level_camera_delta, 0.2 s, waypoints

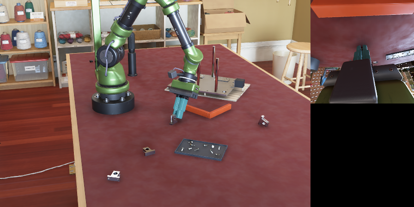R 75 594 1378, -28 88 -39, 82 0 -57, 6. Camera 617, 0 37 93, 100 1 0

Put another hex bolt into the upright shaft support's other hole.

R499501500500500500498
